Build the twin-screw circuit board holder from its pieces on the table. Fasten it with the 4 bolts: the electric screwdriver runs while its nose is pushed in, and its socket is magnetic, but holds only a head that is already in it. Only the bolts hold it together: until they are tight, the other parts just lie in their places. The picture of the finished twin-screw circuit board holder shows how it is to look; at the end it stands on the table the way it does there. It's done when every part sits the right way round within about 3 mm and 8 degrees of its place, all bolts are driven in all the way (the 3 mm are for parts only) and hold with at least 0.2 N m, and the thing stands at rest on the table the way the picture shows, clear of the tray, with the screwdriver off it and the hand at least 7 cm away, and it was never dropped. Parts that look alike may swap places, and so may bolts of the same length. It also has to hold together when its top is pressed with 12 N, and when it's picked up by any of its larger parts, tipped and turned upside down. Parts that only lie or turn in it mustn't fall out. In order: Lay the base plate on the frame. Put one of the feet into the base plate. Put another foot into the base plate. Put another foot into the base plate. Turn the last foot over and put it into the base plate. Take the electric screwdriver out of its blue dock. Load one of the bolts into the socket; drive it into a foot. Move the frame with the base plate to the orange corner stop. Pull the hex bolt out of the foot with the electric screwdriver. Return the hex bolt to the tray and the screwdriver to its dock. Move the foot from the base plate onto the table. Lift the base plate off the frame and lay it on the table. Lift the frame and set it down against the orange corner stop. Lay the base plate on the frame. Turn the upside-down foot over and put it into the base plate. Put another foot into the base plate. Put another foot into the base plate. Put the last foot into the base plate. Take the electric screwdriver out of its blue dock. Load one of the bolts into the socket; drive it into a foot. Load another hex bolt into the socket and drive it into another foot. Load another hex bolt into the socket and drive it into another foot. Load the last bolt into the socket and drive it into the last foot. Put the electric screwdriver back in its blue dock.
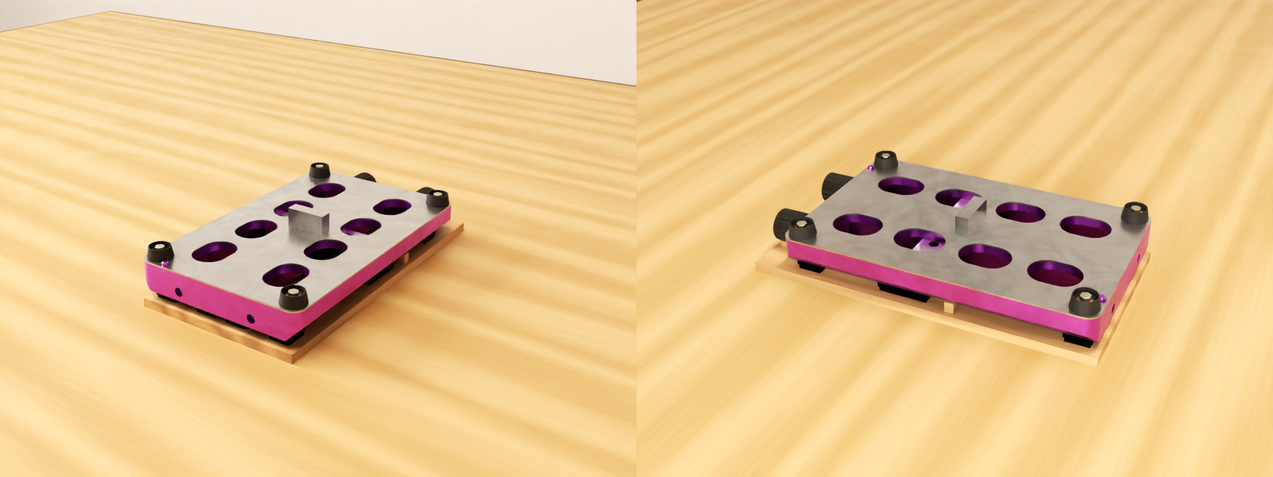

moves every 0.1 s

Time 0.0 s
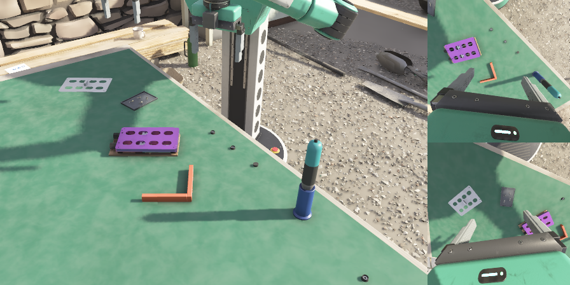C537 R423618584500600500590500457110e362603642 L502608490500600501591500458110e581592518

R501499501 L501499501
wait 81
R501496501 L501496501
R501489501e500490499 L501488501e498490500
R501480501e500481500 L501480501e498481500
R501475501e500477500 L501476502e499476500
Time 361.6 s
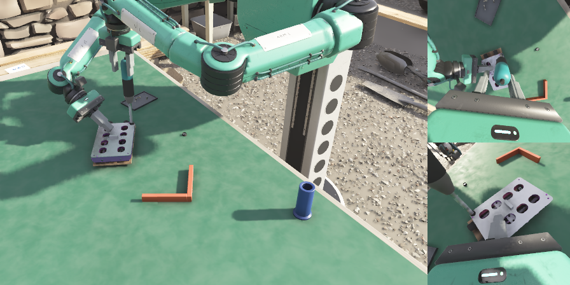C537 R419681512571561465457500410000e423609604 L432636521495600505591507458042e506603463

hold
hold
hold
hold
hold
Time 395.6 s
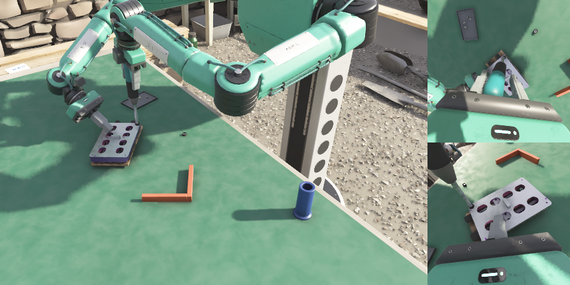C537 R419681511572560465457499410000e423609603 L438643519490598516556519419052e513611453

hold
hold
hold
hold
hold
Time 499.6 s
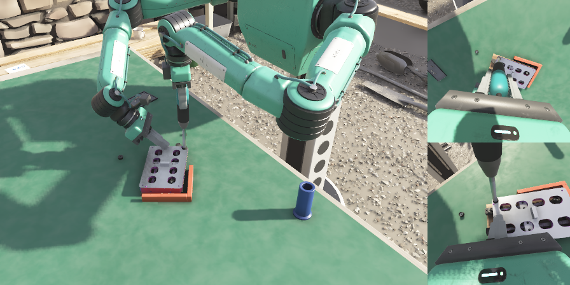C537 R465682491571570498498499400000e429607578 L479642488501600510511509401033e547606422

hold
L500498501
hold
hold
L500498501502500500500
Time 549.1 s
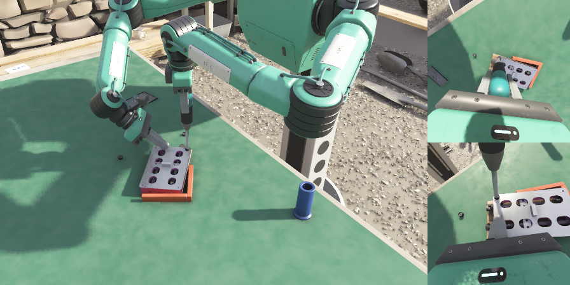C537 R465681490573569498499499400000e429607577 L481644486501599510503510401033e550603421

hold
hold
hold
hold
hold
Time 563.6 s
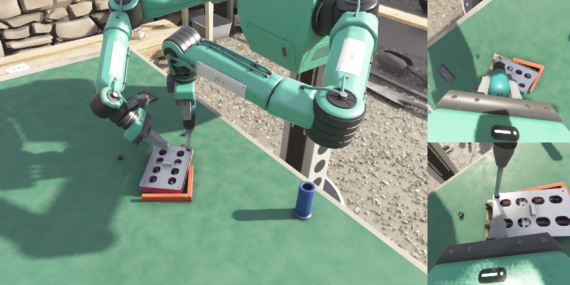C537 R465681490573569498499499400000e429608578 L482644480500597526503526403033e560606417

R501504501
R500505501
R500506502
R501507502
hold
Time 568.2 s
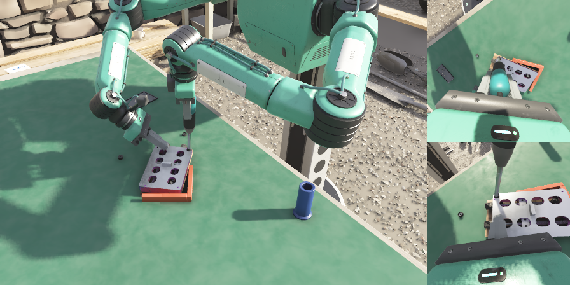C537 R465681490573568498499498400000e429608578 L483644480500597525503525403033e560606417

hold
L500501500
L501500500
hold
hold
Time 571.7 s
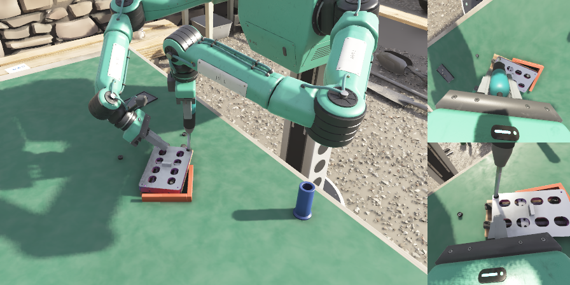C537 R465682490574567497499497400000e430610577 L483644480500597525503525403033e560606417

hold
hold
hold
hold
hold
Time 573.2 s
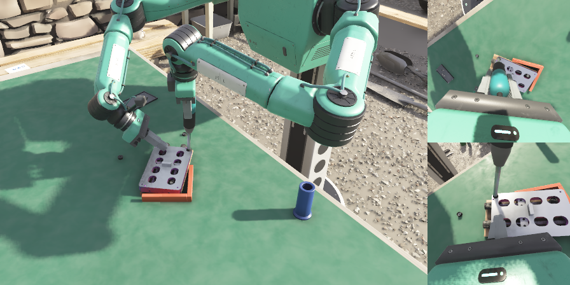C537 R464682489575566497498497400000e430610577 L483644480501597524503524403033e559606417

L500501499
hold
hold
hold
hold
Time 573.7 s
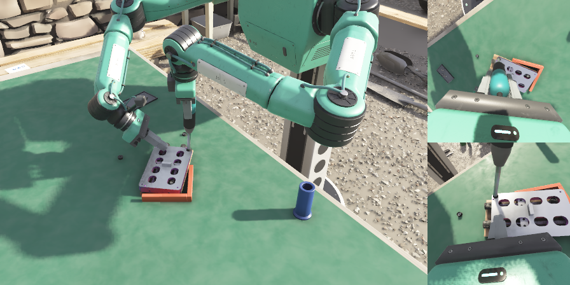C537 R464682489575566497498497400000e430610577 L483644480501597525503525403033e560606417

hold
hold
L500501500499500500519
hold
hold
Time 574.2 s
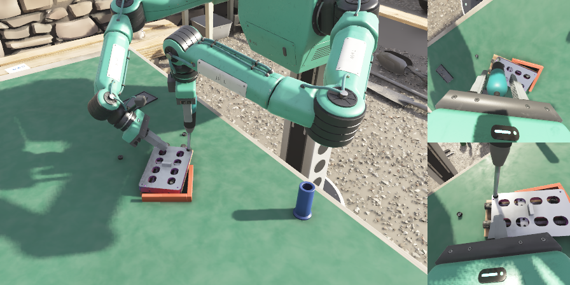C537 R464682489575566497498497400000e430610577 L483644480501597524503524403052e560606417

hold
hold
hold
L499500500
hold
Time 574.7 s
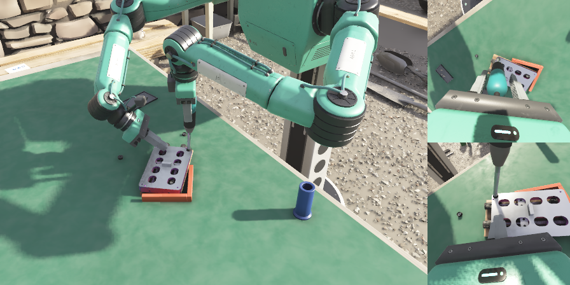C537 R464682489575566497498497400000e430610577 L483644480501597524503524403052e559606417

hold
hold
hold
hold
hold
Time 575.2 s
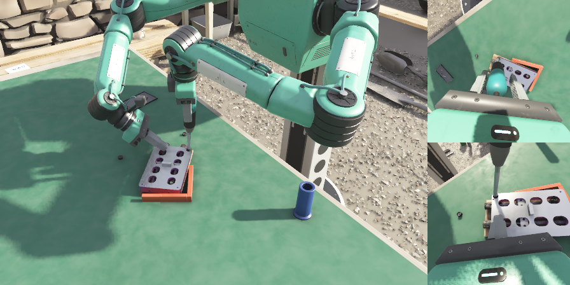C537 R464682489575566497498497400000e430610577 L483644480501597524503524403052e559606417

hold
hold
hold
hold
hold
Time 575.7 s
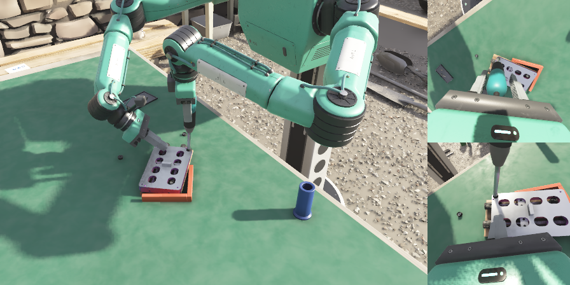C537 R464682489575566497498497400000e430610577 L483644480501597524503524403052e559606417

hold
hold
hold
hold
hold
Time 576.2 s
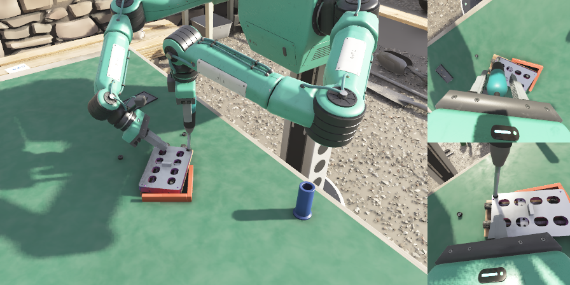C537 R464682489575566497498497400000e430610577 L483644480501597524503524403052e559606417

hold
hold
hold
hold
hold
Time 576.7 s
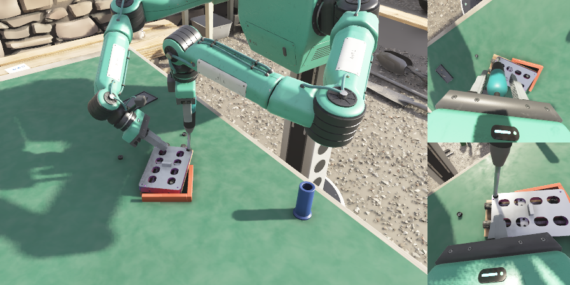C537 R464682489575566497498497400000e430610577 L483644480501597524503524403052e559606417

hold
hold
hold
hold
hold
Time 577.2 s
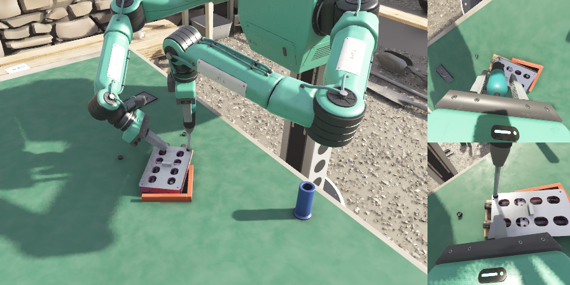C537 R464682489575566497498497400000e430610577 L483644480501597524503524403052e559606417

hold
hold
hold
hold
hold
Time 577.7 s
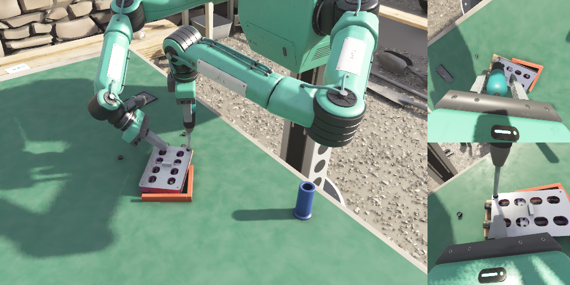C537 R464682489575566497498497400000e430610577 L483644480501597524503524403052e559606417

hold
hold
hold
hold
hold
hold
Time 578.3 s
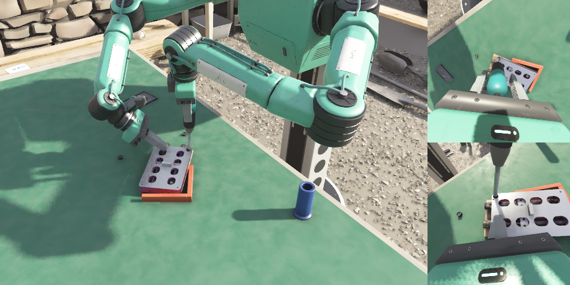C537 R464682489575566497498497400000e430610577 L483644480501597524503524403052e559606417

hold
hold
hold
hold
hold
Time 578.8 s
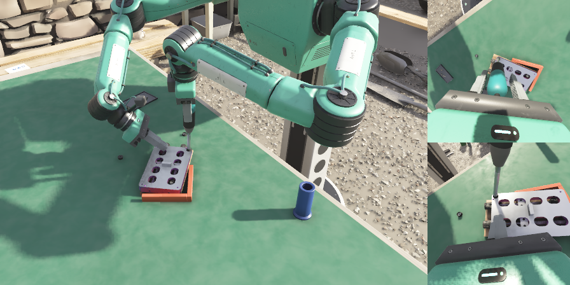C537 R464682489575566497498497400000e430610577 L483644480501597524503524403052e559606417

hold
hold
hold
hold
hold
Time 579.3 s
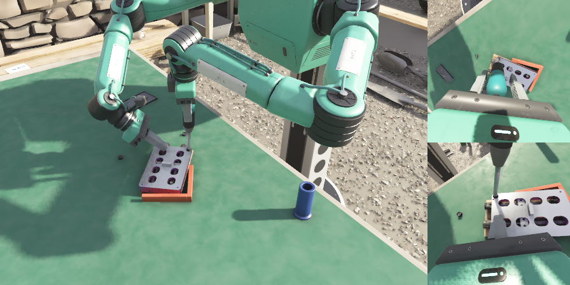C537 R464682489575566497498497400000e430610577 L483644480501597524503524403052e559606417

L500500500500500500503
L500500502500498501500
L501500503500497502497
L501500503499497502500
L501500502499497502500
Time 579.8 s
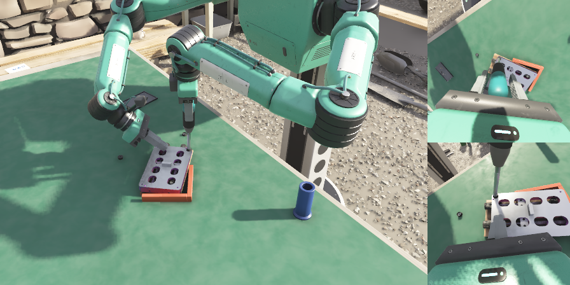C537 R464682489575566497498497400000e430610577 L483644480498597524506524403050e560606417

hold
hold
hold
hold
hold
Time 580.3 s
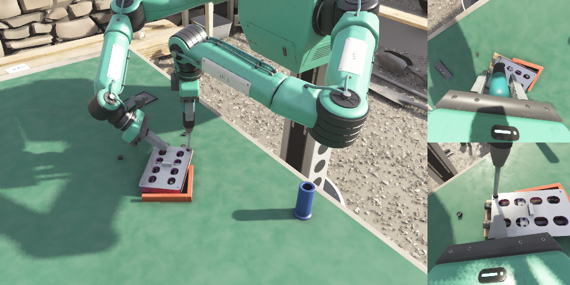C537 R464682489575566497498497400000e430610577 L483644481496597523507523403050e561606416

hold
hold
hold
hold
hold
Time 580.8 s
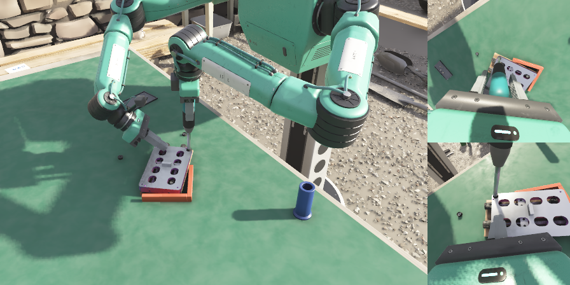C537 R464682489575566497498497400000e430610577 L483644481496597523507523403050e561606417

hold
hold
hold
hold
hold
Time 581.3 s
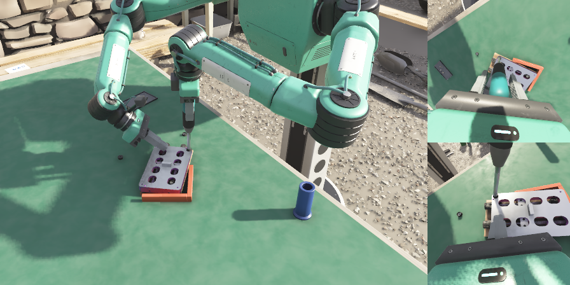C537 R464682489575566497498497400000e430610577 L483644481496597523507523403050e561606417

hold
hold
hold
hold
hold
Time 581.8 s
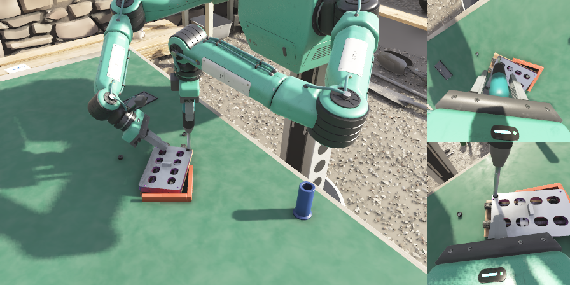C537 R464682489575566497498497400000e430610577 L483644481496597523507523403050e561606417

hold
hold
hold
hold
hold
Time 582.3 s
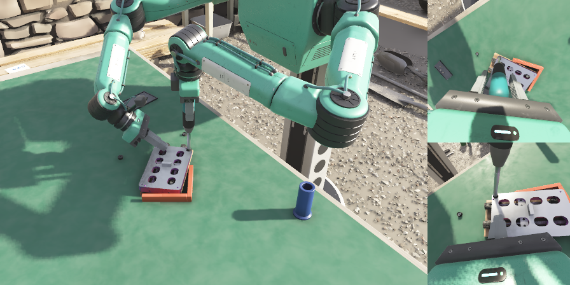C537 R464682489575566497498497400000e430610577 L483644481496597523507523403050e561606417

hold
hold
hold
hold
hold
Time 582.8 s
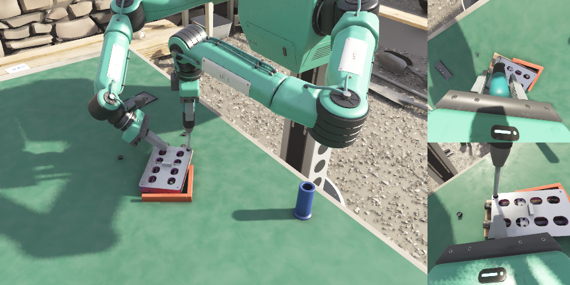C537 R464682489575566497498497400000e430610577 L483644481496597523507523403050e561606417

hold
hold
hold
hold
hold
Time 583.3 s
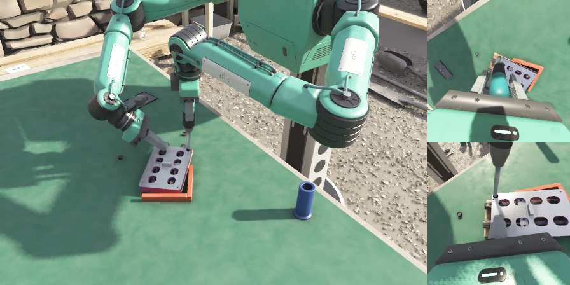C537 R464682489575566497498497400000e430610577 L483644481496597523507523403050e561606417

hold
hold
hold
hold
hold
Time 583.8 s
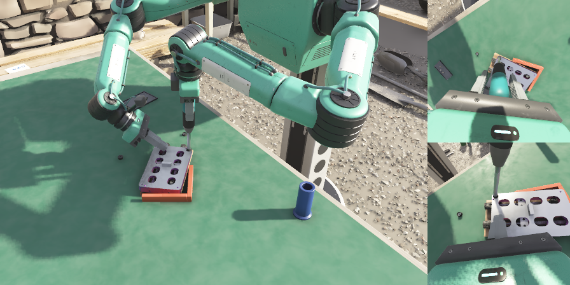C537 R464682489575566497498497400000e430610577 L483644481496597523507523403050e561606417

hold
hold
hold
hold
hold
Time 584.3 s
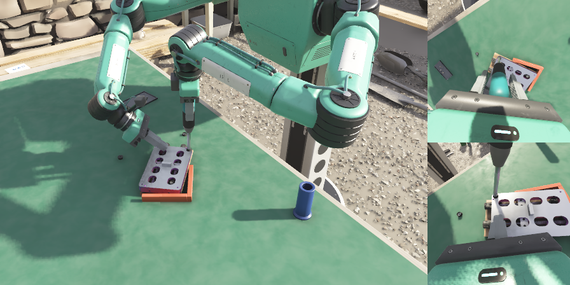C537 R464682489575566497498497400000e430610577 L483644481496597523507523403050e561606417

hold
hold
hold
hold
hold
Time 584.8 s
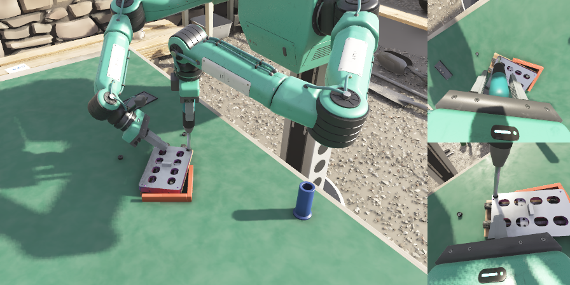C537 R464682489575566497498497400000e430610577 L483644481496597523507523403050e561606417

hold
hold
hold
hold
hold
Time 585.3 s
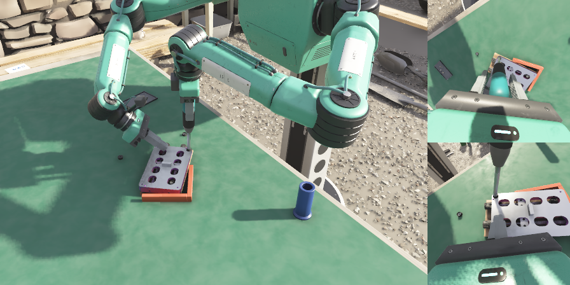C537 R464682489575566497498497400000e430610577 L483644481496597523507523403050e561606417

hold
hold
hold
hold
hold
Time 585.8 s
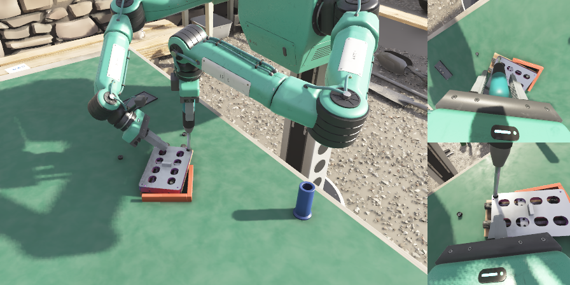C537 R464682489575566497498497400000e430610577 L483644481496597523507523403050e561606417

hold
hold
hold
hold
hold
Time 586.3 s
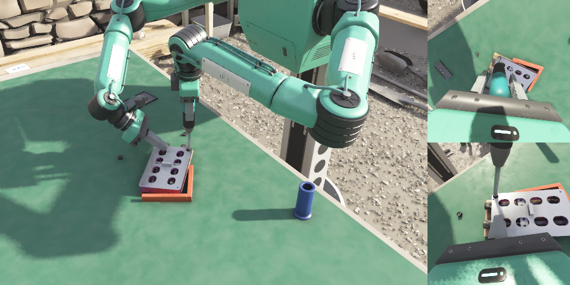C537 R464682489575566497498497400000e430610577 L483644481496597523507523403050e561606417

hold
hold
hold
hold
hold
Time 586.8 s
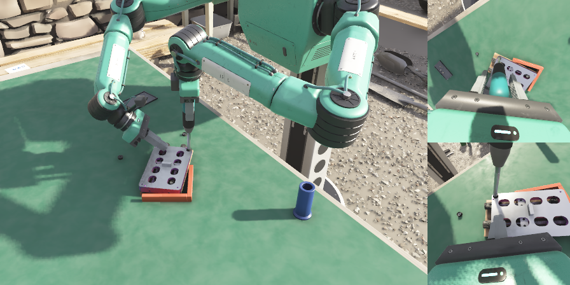C537 R464682489575566497498497400000e430610577 L483644481496597523507523403050e561606417

hold
hold
hold
hold
hold
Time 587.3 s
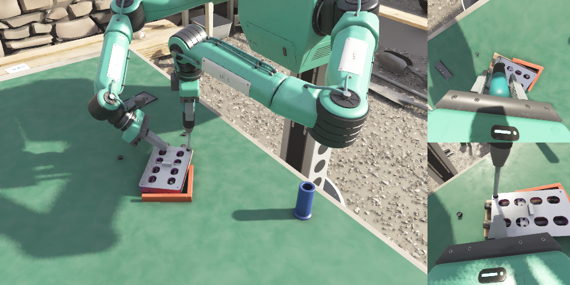C537 R464682489575566497498497400000e430610577 L483644481496597523507523403050e561606417

hold
hold
hold
L500501500500500500460
L500501500500500500460
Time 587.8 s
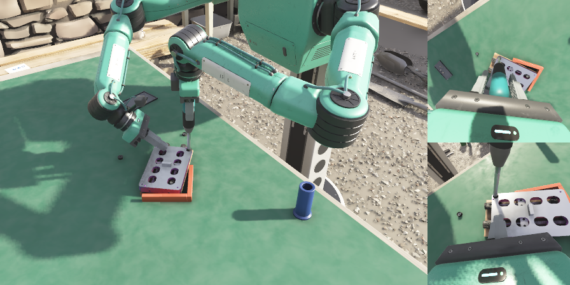C537 R464682489575566497498497400000e430610577 L483644481496597523507523403037e561606417

L500500500500500500462
hold
hold
hold
hold
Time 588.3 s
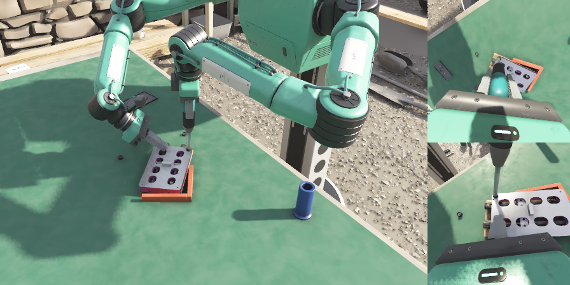C537 R464682489575566497498497400000e430610577 L484644481496597523507523403034e561606416

hold
hold
L499499500
hold
hold
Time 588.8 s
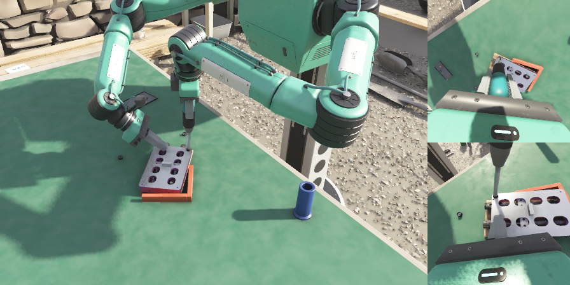C537 R464682489575566497498497400000e430610577 L484644481497597523507523403034e561606417

L499500501
L499499500
hold
L500500501
L500499501
